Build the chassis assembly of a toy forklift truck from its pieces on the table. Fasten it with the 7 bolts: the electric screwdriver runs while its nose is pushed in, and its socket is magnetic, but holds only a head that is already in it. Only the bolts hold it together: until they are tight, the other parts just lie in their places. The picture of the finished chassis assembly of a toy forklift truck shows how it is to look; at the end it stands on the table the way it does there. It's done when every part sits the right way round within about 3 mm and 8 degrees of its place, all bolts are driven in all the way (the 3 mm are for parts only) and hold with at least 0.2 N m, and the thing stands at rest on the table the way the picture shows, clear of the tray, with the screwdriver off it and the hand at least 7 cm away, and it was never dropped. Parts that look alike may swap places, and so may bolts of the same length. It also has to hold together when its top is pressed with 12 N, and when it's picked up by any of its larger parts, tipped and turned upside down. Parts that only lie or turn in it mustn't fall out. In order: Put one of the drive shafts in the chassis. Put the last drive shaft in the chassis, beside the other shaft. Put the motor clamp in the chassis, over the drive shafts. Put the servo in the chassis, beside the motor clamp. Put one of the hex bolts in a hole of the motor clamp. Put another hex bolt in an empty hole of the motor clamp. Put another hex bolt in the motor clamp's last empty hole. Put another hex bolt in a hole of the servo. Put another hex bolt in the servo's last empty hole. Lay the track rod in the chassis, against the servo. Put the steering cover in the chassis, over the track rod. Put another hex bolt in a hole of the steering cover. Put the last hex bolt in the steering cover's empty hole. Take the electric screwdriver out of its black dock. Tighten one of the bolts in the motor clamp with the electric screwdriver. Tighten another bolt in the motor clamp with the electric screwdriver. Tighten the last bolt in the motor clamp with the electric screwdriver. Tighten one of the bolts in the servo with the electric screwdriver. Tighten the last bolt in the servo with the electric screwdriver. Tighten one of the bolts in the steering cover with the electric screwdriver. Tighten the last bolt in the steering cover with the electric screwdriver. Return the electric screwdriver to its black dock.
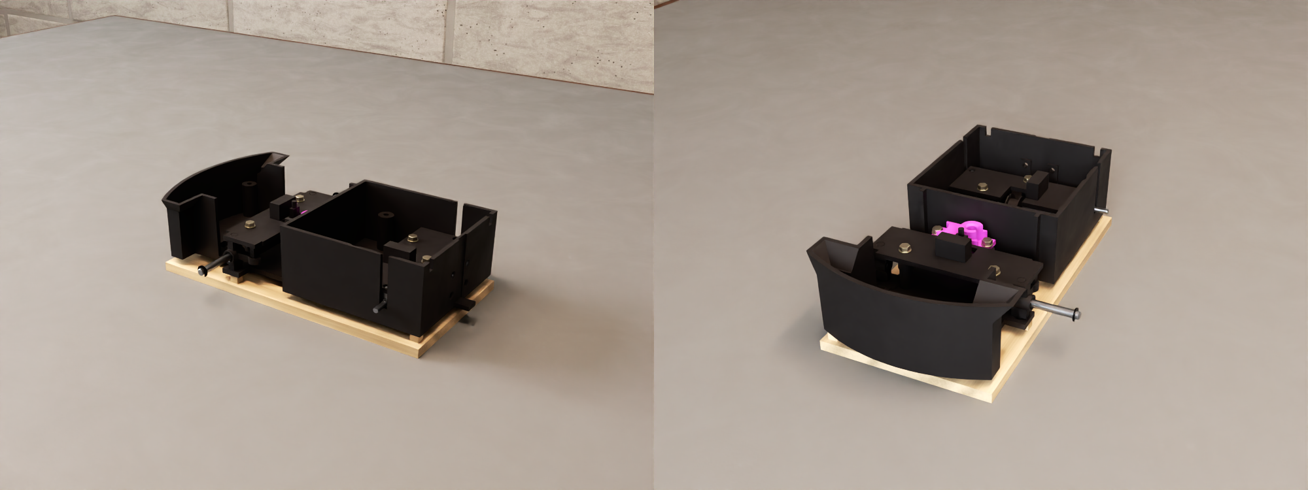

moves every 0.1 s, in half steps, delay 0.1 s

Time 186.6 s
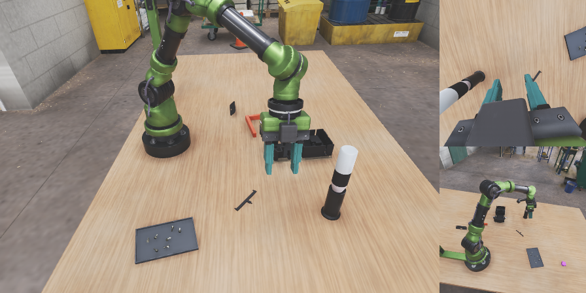C537 R529606360499597478400499499047e480526429

R430504415491502500500
R428508418491502500500
R429514421491502500500e480506465
R433516426491502500500
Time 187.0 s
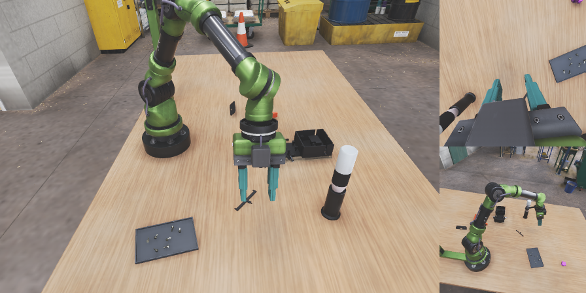C537 R512608340499596472400499500047e476527420

R429518428491502500500
R424518425491502500500
R420518425493504501500
R415518430494504499500
